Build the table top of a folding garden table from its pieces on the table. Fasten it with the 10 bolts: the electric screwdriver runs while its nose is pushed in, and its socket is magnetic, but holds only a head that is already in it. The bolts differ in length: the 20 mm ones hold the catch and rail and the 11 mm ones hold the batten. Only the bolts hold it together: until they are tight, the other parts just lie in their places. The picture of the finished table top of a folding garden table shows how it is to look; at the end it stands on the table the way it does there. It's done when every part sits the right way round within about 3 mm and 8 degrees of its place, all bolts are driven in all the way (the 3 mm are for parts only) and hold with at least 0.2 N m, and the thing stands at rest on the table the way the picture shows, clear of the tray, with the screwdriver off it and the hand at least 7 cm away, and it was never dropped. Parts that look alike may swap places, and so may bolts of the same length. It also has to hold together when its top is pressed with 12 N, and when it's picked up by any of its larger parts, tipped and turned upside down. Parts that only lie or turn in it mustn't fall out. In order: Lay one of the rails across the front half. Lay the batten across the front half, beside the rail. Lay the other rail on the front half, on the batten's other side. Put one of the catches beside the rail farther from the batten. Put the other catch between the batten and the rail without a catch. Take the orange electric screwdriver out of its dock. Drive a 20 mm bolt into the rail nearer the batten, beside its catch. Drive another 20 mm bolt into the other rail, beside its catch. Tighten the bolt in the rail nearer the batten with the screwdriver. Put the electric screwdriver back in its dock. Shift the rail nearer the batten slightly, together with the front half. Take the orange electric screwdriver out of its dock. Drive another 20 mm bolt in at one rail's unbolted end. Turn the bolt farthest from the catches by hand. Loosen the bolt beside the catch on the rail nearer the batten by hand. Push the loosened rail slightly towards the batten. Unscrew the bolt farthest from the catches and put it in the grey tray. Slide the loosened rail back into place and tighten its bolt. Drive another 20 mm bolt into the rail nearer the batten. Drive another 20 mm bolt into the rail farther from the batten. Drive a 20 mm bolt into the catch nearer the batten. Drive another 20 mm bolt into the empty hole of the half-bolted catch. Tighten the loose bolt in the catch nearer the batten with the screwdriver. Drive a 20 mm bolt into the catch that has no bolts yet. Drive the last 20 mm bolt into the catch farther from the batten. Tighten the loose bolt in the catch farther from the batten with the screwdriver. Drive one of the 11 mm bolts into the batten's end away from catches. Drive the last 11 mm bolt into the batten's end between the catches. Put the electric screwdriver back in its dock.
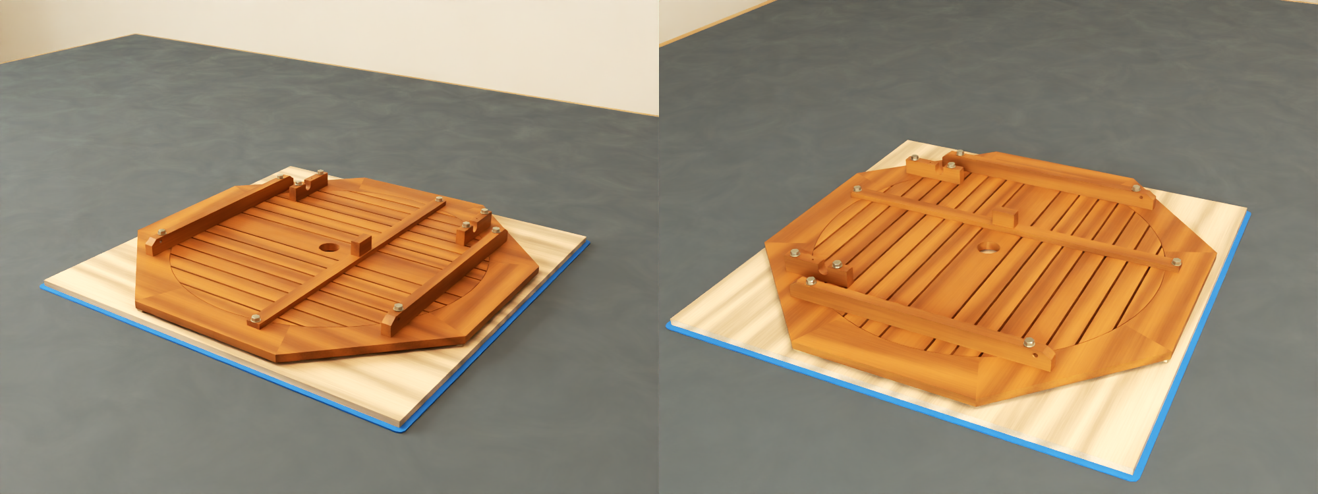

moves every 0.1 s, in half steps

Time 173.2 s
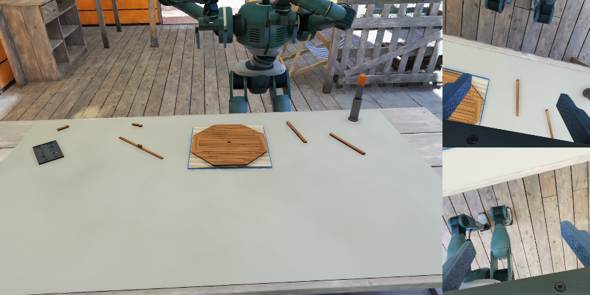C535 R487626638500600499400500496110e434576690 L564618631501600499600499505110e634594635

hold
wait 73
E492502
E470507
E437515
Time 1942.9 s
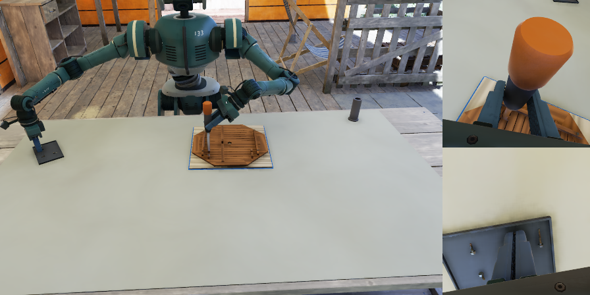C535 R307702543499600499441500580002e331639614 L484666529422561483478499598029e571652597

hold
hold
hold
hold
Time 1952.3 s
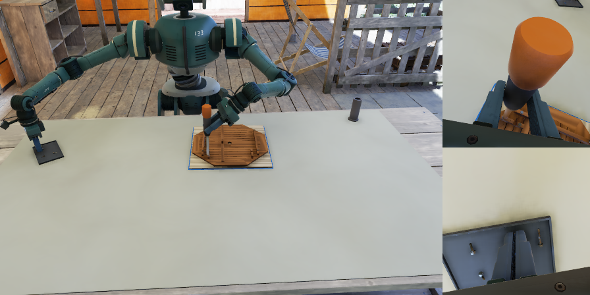C535 R307702543499600499441500580002e331639614 L484664520422560484478498598029e567651591

hold
L502512496
hold
hold
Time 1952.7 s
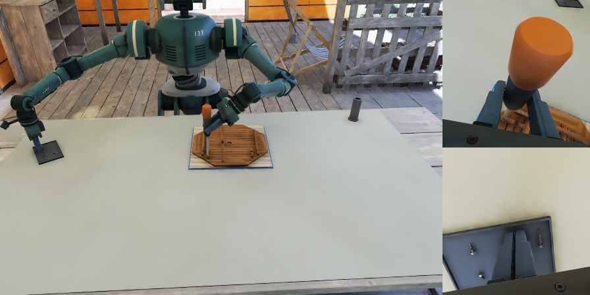C535 R307702543499600499441500580002e331639614 L483664520422560484478498598029e567651591

L504512498
L504512498
hold
L500512500
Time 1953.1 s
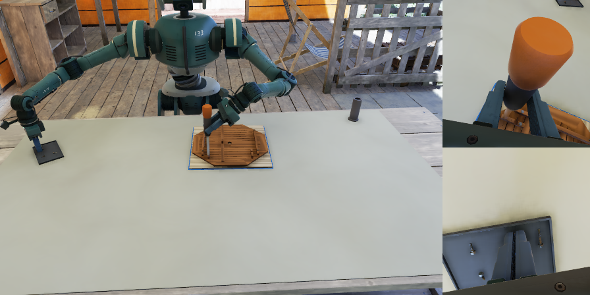C535 R307702543499600499441500580002e331639614 L484664520422561484478498598029e567651592

hold
L498512500
hold
hold
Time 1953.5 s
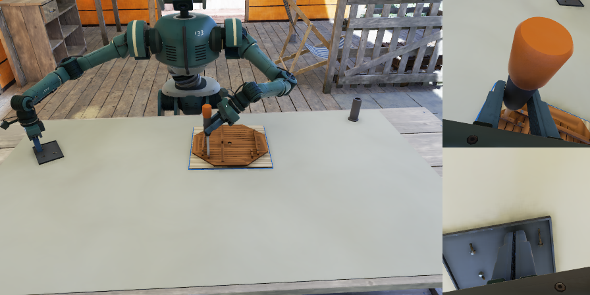C535 R307702543499600499441500580002e331639614 L484664521422561484478499598029e567651592

L498512498
L496512496
L498512496
L500512496
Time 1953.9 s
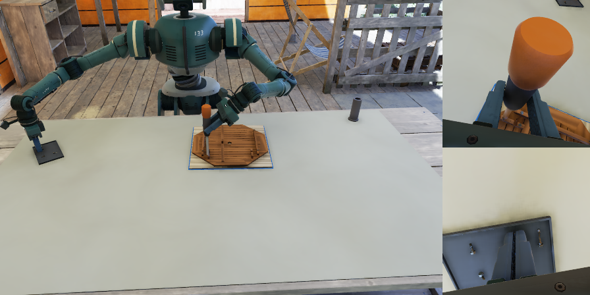C535 R307702543499600499441500580002e331639614 L483664520422561484478498598029e567651591

L502512496
L504512496
L504512498
hold
